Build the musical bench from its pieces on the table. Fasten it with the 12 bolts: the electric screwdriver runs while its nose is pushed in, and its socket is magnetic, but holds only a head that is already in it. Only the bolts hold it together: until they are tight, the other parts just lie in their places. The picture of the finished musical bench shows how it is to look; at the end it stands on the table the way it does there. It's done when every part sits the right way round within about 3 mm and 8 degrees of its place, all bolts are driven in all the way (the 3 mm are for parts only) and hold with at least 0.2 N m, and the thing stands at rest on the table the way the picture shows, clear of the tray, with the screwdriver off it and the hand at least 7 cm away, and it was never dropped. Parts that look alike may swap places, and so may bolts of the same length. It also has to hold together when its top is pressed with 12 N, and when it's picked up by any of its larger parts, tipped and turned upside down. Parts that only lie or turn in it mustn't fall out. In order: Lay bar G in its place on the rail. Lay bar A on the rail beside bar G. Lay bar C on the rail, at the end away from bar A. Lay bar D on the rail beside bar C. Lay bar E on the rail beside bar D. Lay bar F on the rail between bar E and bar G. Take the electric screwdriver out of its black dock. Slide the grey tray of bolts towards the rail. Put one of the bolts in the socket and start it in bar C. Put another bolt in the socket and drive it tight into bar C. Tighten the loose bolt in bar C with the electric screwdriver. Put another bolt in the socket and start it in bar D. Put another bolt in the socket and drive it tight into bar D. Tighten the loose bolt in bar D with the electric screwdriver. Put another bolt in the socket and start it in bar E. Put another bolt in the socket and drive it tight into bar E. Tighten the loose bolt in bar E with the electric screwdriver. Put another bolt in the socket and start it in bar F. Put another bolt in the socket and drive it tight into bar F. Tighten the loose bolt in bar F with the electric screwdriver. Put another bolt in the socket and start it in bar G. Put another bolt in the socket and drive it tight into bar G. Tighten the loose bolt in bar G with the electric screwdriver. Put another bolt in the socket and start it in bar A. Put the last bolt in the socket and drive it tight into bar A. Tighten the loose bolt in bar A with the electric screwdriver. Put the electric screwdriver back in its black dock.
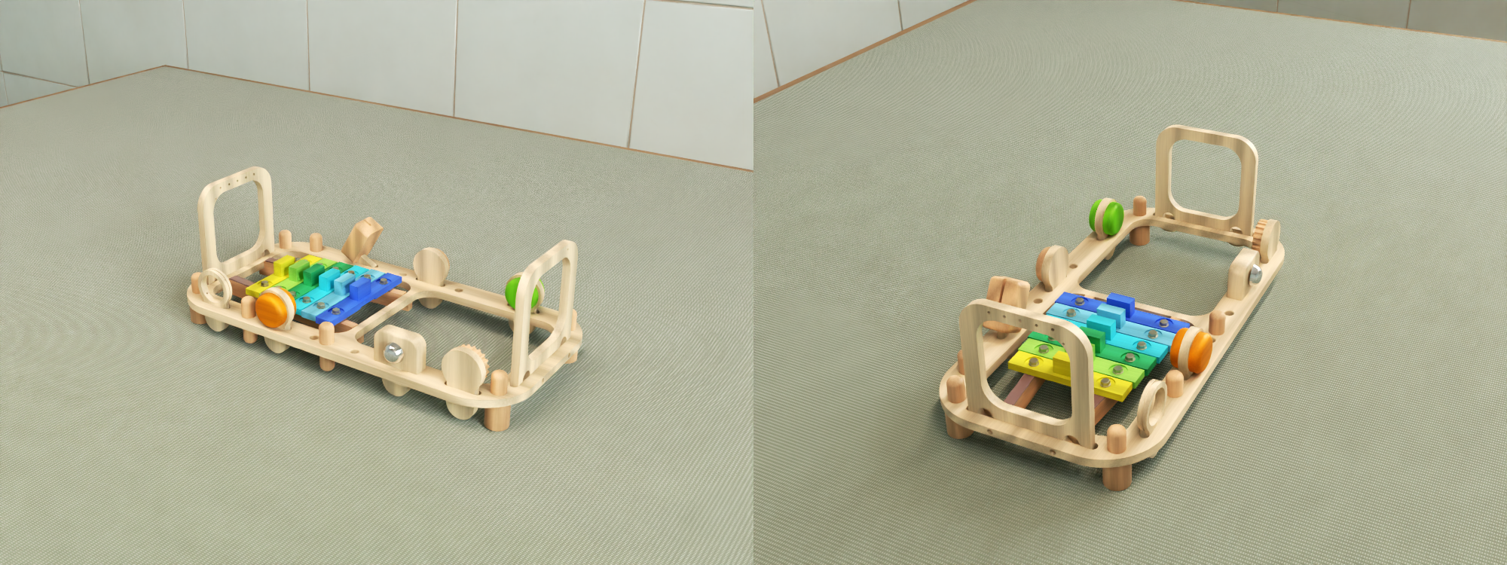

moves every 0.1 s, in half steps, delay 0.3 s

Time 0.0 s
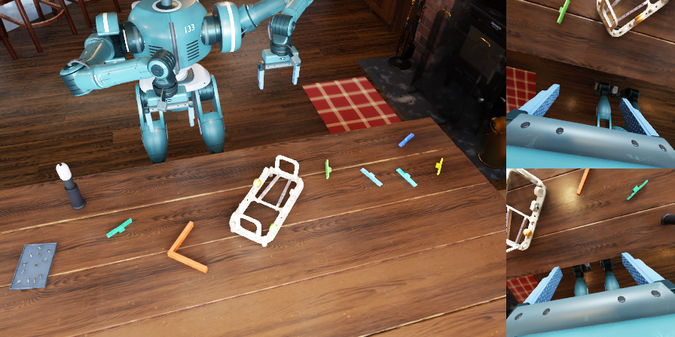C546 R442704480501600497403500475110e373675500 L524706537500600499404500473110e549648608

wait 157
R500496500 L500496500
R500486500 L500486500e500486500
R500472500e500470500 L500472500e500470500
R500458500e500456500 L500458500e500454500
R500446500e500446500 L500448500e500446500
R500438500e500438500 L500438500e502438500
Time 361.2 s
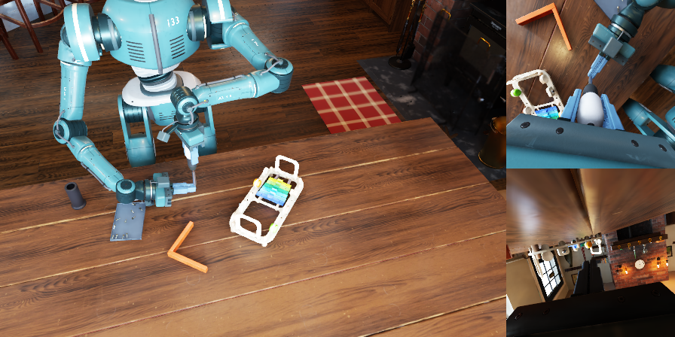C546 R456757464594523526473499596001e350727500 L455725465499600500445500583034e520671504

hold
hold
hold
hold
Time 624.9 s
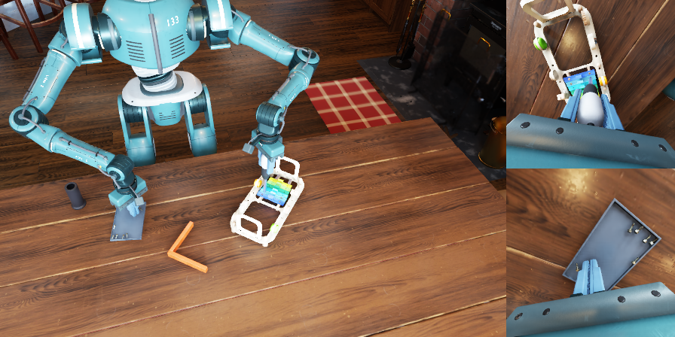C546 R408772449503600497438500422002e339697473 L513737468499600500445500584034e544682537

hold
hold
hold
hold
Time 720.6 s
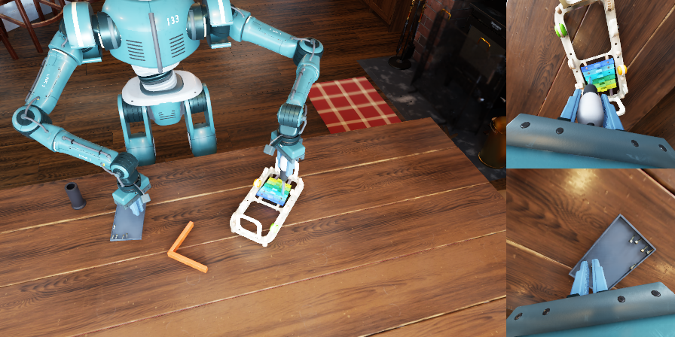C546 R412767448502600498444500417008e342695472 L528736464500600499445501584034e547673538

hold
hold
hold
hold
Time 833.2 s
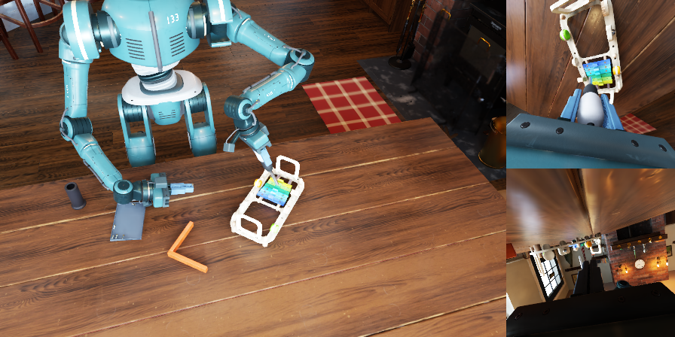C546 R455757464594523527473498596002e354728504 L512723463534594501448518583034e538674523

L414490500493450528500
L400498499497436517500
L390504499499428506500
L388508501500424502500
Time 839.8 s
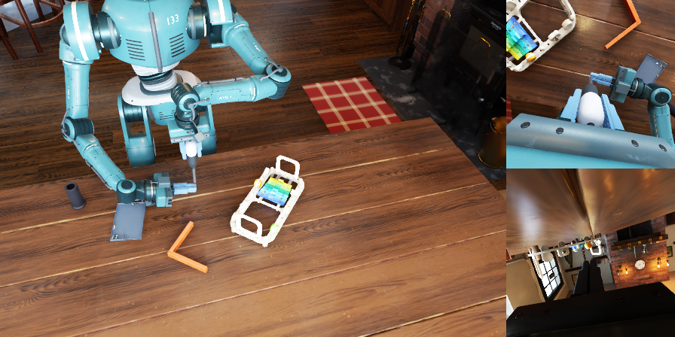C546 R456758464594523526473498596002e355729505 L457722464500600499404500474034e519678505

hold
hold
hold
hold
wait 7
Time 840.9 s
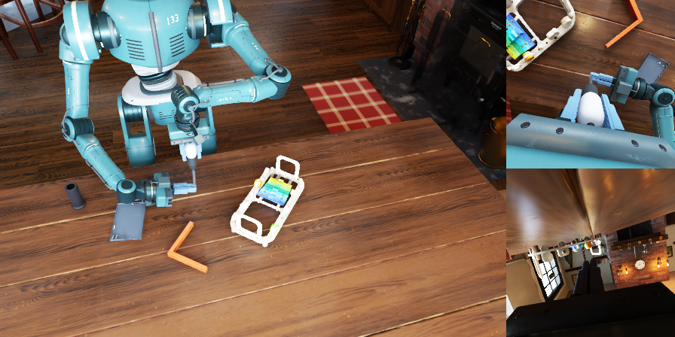C546 R456758464594523526473498596002e355729505 L456724464500600499404499474034e519678505

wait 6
L500500502
L500502502
hold
L500502500
L500502500
L500502500
L500498500
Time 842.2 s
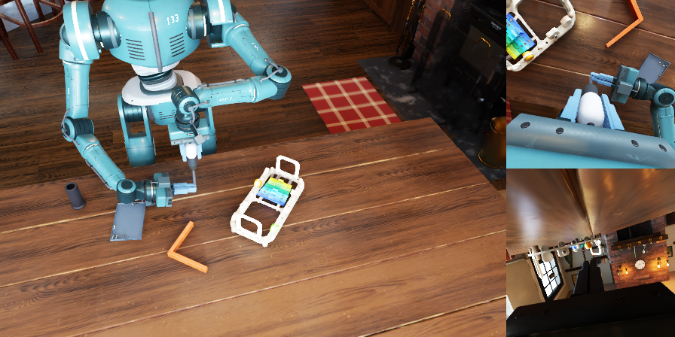C546 R456758464594523526473498596002e355729505 L456724464500600499403499474034e519678505

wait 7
L500500498
hold
L500500500
L500498502
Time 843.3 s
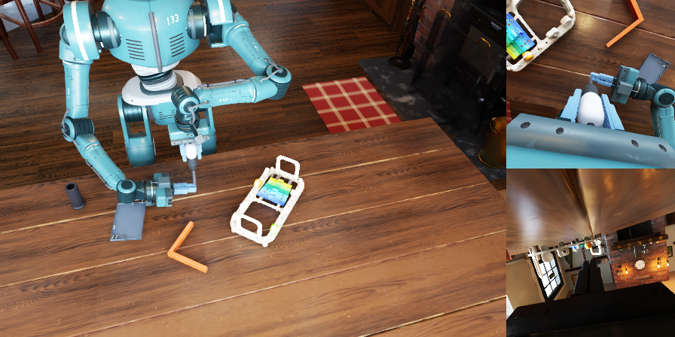C546 R456758464594523526473498596002e355729505 L456724464500600499404499474034e519678505

L501498504
L498498502
hold
L497500496
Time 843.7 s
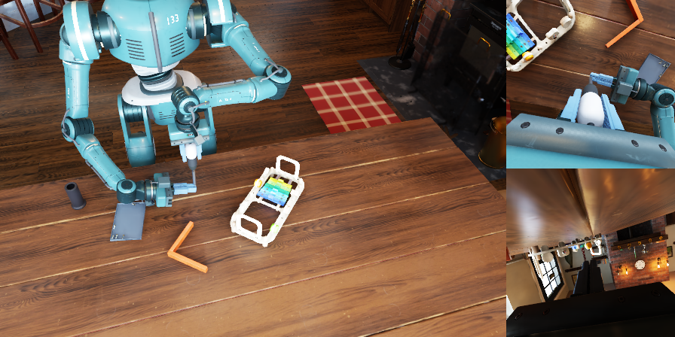C546 R456758464594523527473498596002e355729505 L456724464500600499403499474034e519678505

L499500496
L502500498
hold
L502498502
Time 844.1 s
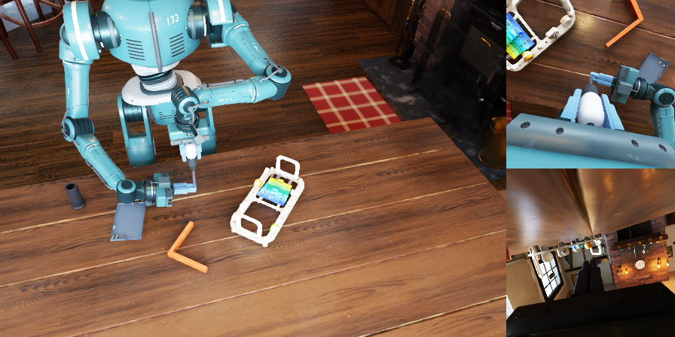C546 R456758464594523526473498596002e355729505 L456724464500600499404500474034e519679505

hold
L500498502
hold
hold
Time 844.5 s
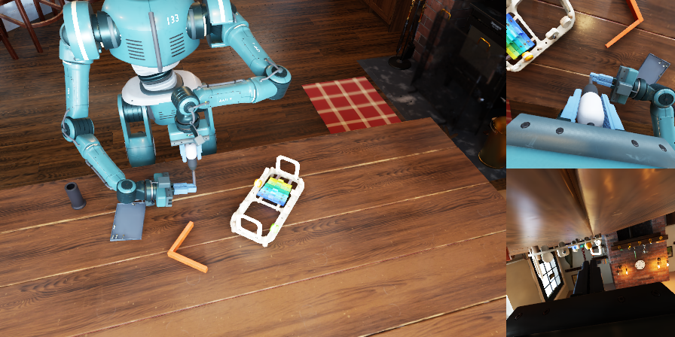C546 R456758464594523526473498596002e355729505 L456724464500600499403499474034e519678505

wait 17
L500500500
L502502498
hold
L502500500
L499498504498498498500
hold
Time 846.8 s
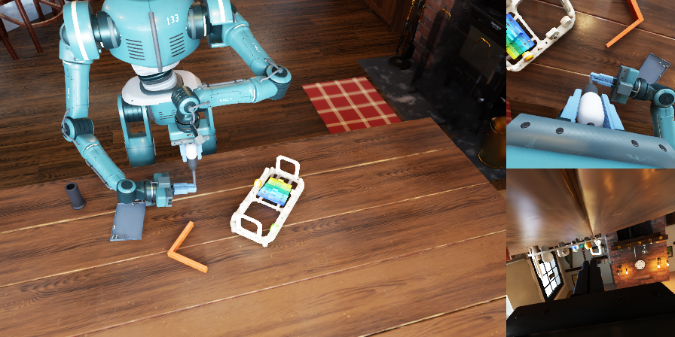C546 R456758464594523526473498596002e355729505 L456724464500600499403499474034e519679505

hold
L498500500
hold
L498500498
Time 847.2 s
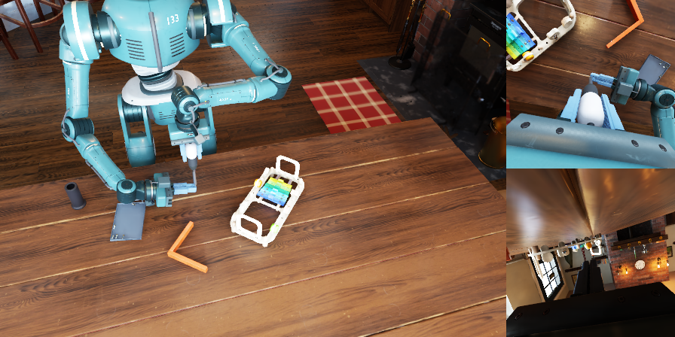C546 R456758464594523527473498596002e355729505 L456725464500600498404500473034e519679505

hold
L502498500
hold
hold
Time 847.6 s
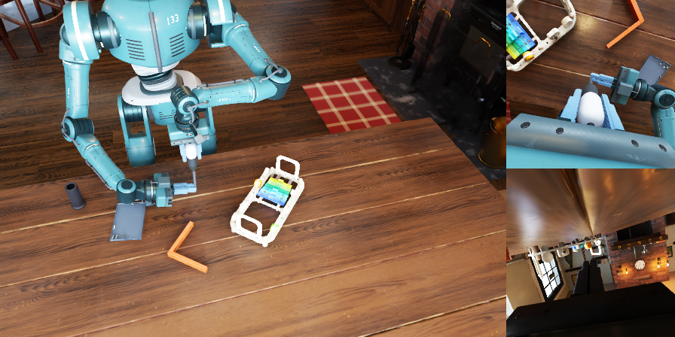C546 R456758464594523527473498596002e355729505 L456725464501600499404500473034e519679505

hold
L498500500
hold
hold
hold
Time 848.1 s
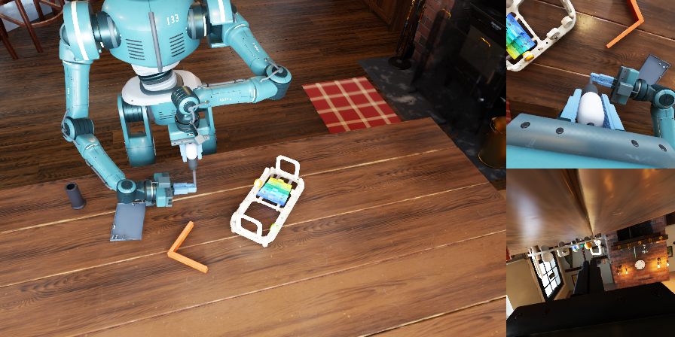C546 R456758464594523526473498596002e355729505 L456724464500600499404500473034e519679505

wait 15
L500498500500508500500
L500500500500522500500
L502500500500534502500
L502500500500538502500
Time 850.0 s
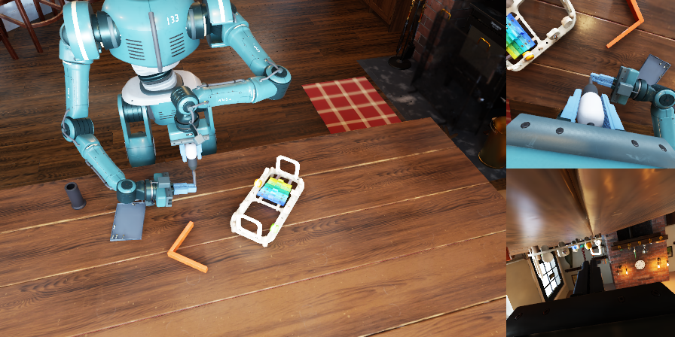C546 R456758464594523526473498596002e355729505 L456725464501600499404500473034e519679505

L500500500500538500500
L500498500500538500500
L498498502500538500500
L498498502500538500500
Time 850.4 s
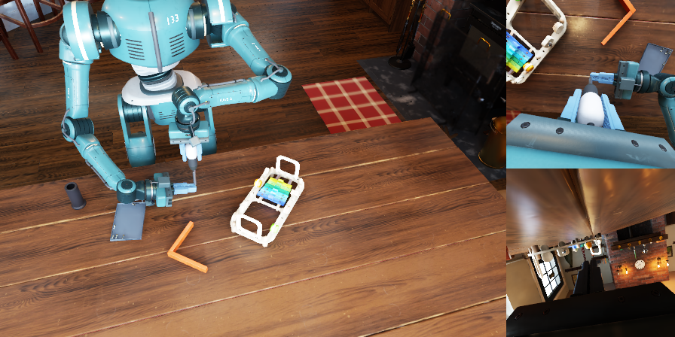C546 R456758464594523526473498596002e355729505 L456725464499600499400499494034e519678505

L498500498502538500500
L498500500502538500500
L500500502500538500500
L500498502500538500500
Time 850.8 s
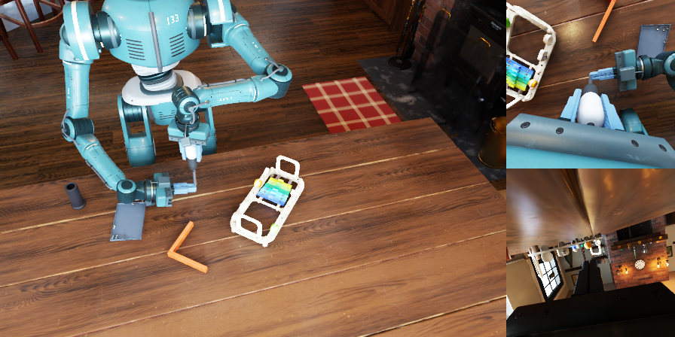C546 R456758464594523527473498596001e355729505 L456725464499600498402500521034e520677505

L500498500502538500500
L500498500502538500500
L500500502500538500500e504490499
L500500502500538500500
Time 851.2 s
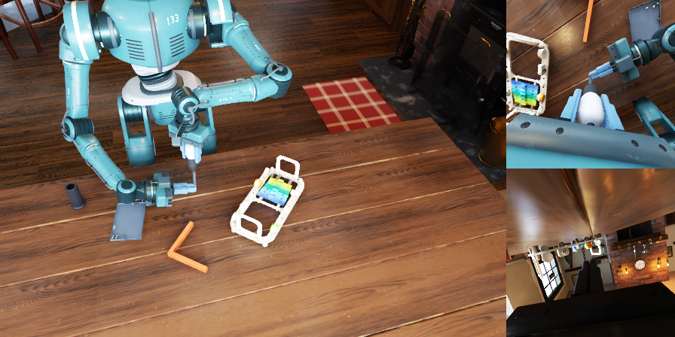C546 R456758464594523527473498596001e355729505 L456725465499600499412500548034e520677505

L500498502500538500500
L500498500502538500500
L500500500502530500500
L502500502500516500500
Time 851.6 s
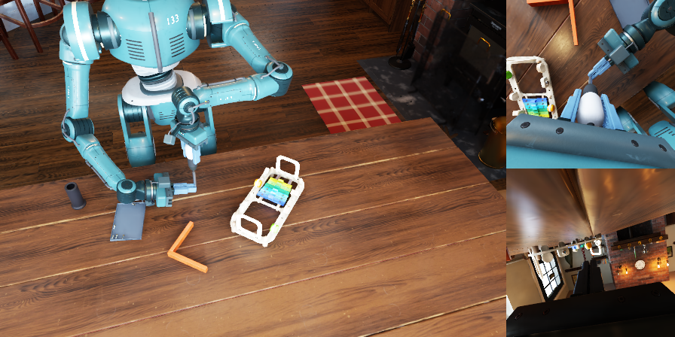C546 R456758464594523526473498596002e355729505 L455725465499600499429500570034e520675505

hold
hold
hold
L498498500502500498500
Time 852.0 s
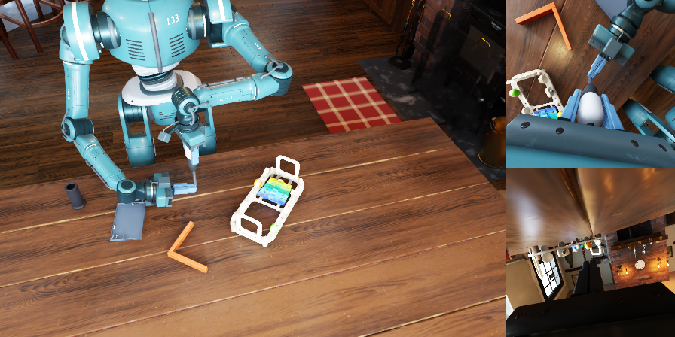C546 R456758464594523527473498596001e355729505 L455725465499600499445500583034e520675505

hold
hold
L500500500
hold
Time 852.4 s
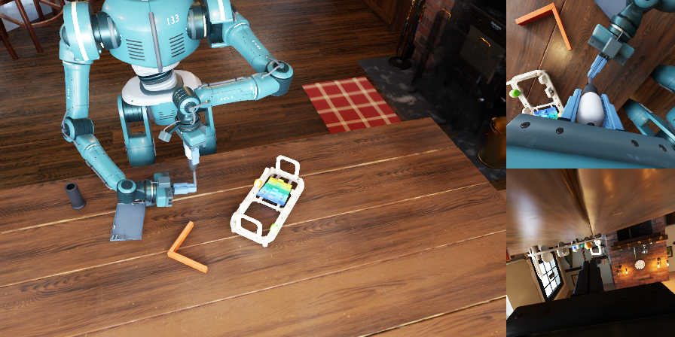C546 R456758464594523527473498596001e355729504 L455725465498600499445500583034e520675505

hold
hold
hold
hold
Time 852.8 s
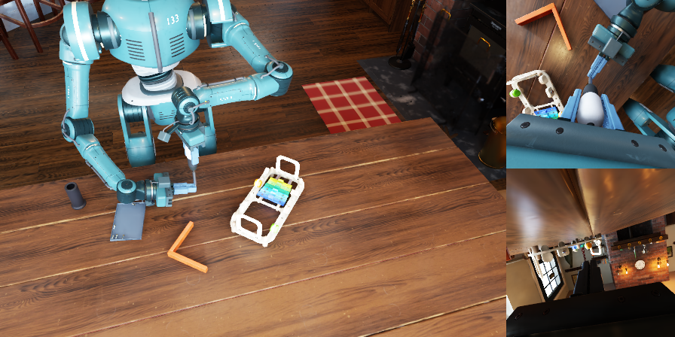C546 R456758464594523527473498596002e355729505 L455725465499600500445500584034e520675505

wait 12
R500500500500500500514
R500500500500500500507
hold
hold
hold
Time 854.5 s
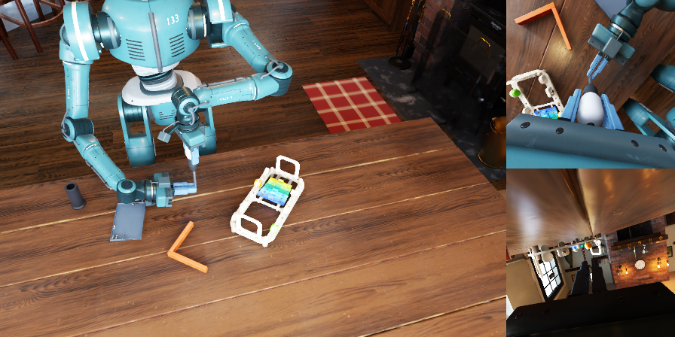C546 R456758464594523526473498596011e355729504 L455725465499600500445500583034e520675505

R498500500
hold
R494502499 L500496500
R489502498 L500492500
R478502494 L500488500
R470500492 L502484500
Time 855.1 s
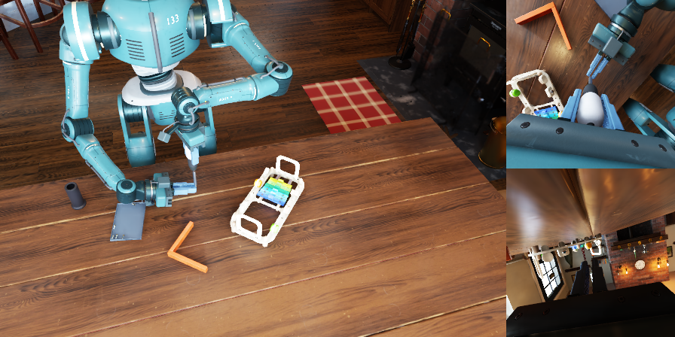C546 R456758464594523527473498596007e355729504 L455725465499600500445500583034e520675505

R456500484499496506500 L512480500
R445502476495488515503 L529478501
R432506464487476529500 L551478500
R424512453482464544500 L569476501
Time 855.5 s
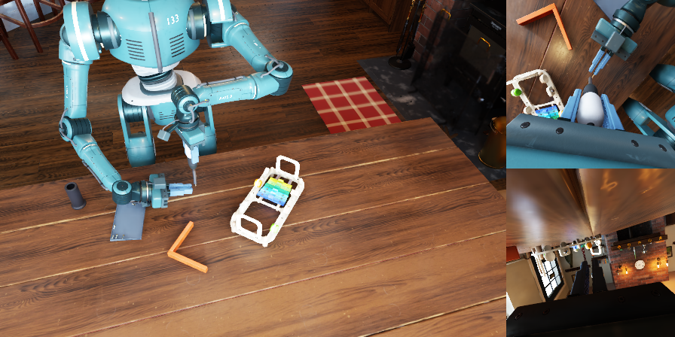C546 R452758463594523526473498596007e352729505 L456723465499600500445500583034e520674504

R415516437472454556500 L588478502
R406518426459446565500 L600482503e557482554
R403514419450442567500 L605486504
R404510414443440564500 L605488504
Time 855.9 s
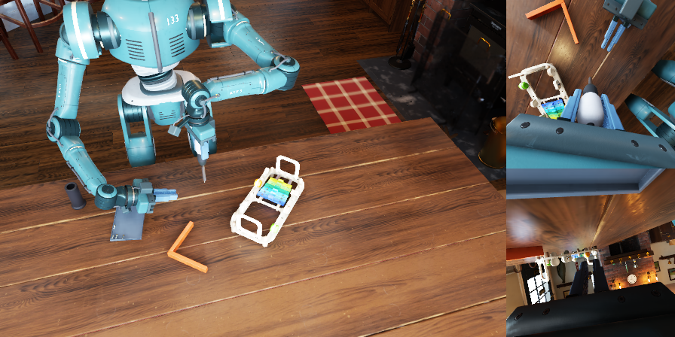C546 R439759456582543538459499591010e347721494 L465719465499600500445500584034e526672509

R408514412437440555500 L607490504
R411516407434442547500 L609488504
R425518417440450536500 L611490503
R444518433452460524500 L608496502500500498500
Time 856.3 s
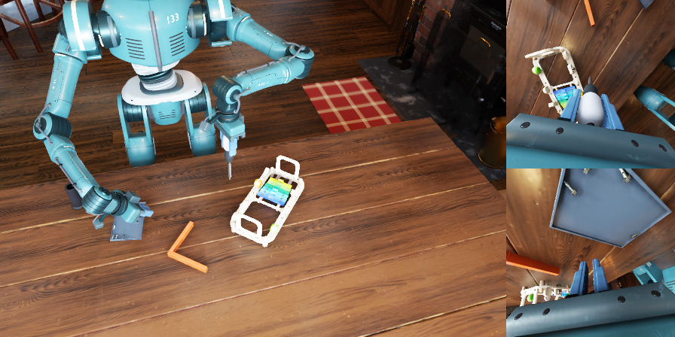C546 R419762439535585539426500567010e351704476 L487716466499600500445499584034e538669521

R465518456466472513500 L602502503
R481518475481484508500 L594510502
R494512491491494504500 L578522501e513496526
R500506498e495498497 L561536501
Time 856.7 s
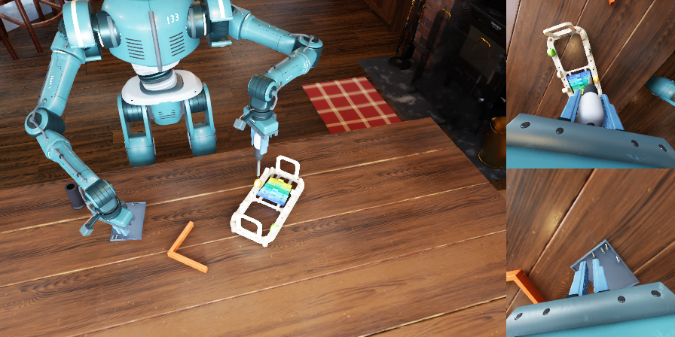C546 R404765422502600506407499537010e350698472 L510714466499600500445500584034e545667533

L536544499502500498500
L518544501
L506540501
R500500500 L504526499
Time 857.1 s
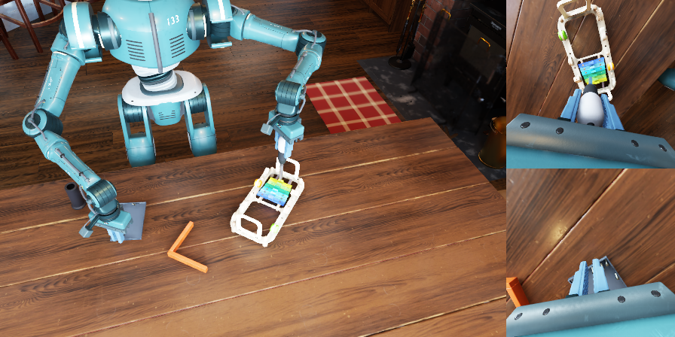C546 R402768419498600496405499530010e348698472 L527719467499600500445500584034e548667539

L502512500
hold
L498498500
hold
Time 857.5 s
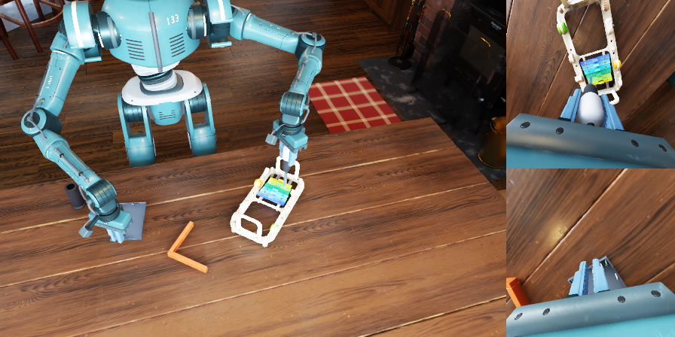C546 R401768419498600496405499530010e348698471 L529728467500600501445500584034e548669540

hold
hold
hold
hold
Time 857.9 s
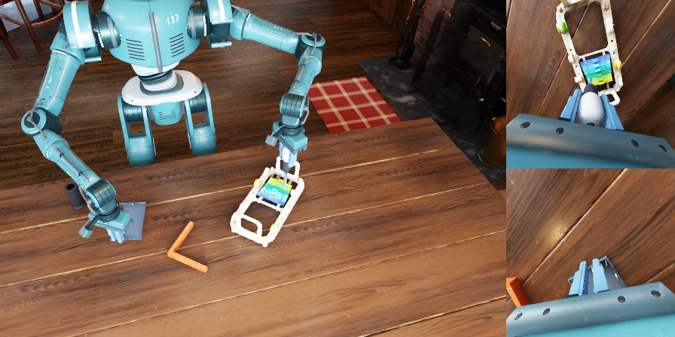C546 R401767419498600496405499530010e348698471 L529728467500600501445500584034e548669540

hold
hold
hold
hold
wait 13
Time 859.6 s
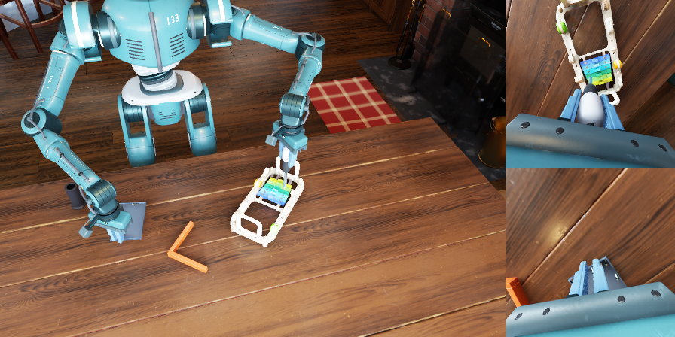C546 R401767419498600496405499530010e348698471 L529728467500600501445500584034e548669540

L500500500
L500506502
L502508502
L503510504
L503510504
L500510502
L500508500
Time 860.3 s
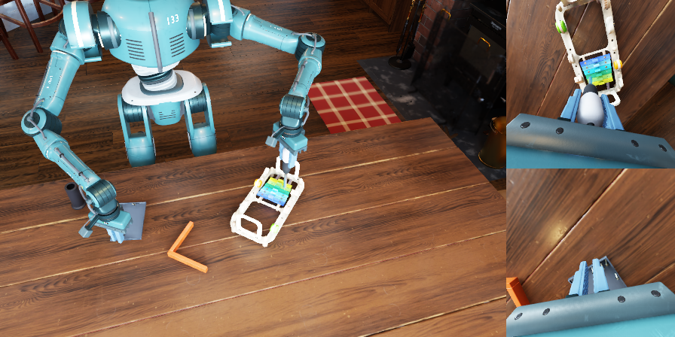C546 R401767419498600496405499530010e348698471 L529729467500600500445500584034e548670540

L500508500
L502508500
L502506500
L500504500
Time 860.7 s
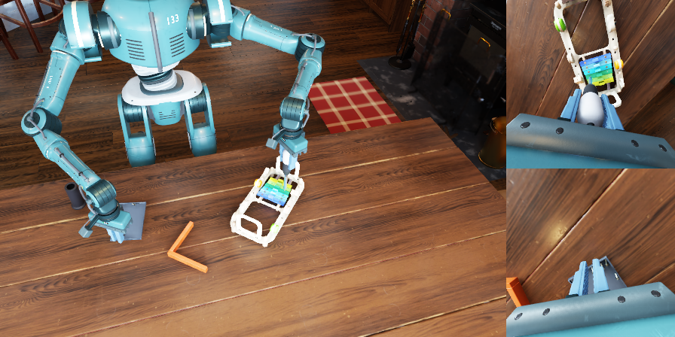C546 R401767419498600496405499530010e348698471 L530732467500600501445500584034e548671540

L500506502
L500506502
L500498500
hold
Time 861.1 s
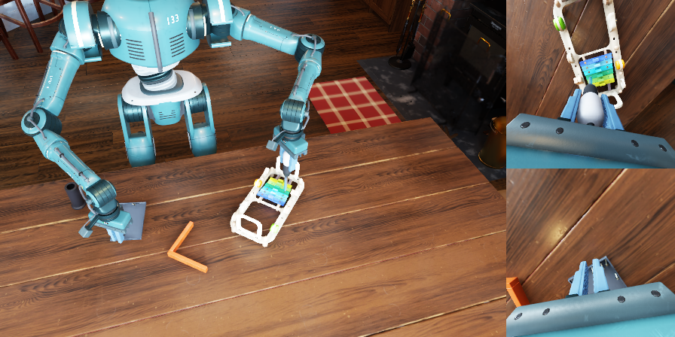C546 R401767419498600496405499530010e348698471 L530733467500600501445500584034e548671540

hold
hold
hold
hold
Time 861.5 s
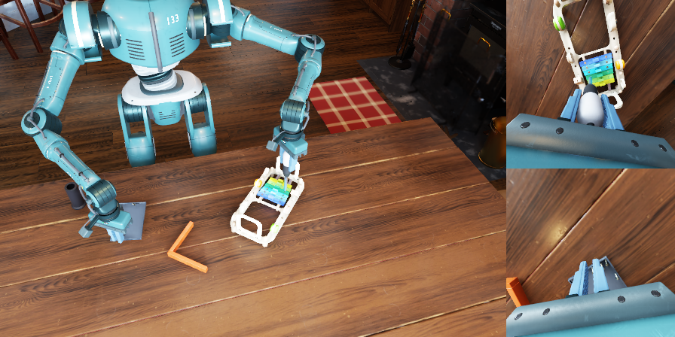C546 R401767419498600496405499530010e348698471 L530734467500600501445500584034e548671540

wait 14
L500498502
hold
L500500500
L500500500
hold
L498500502
hold
L498498500
L498498498
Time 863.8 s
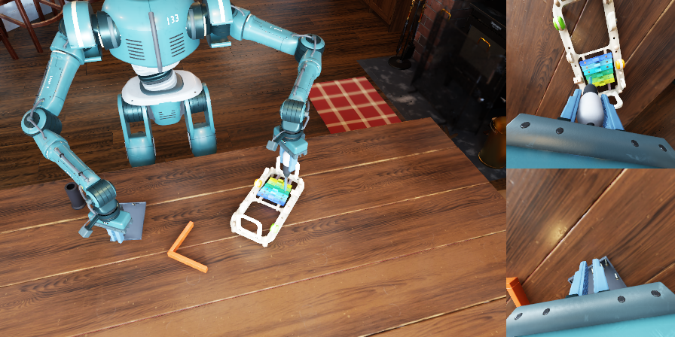C546 R401767419498600496405499530010e348698471 L530734468500600501445500584034e548671540

hold
L500500498
L502500498
L502498500
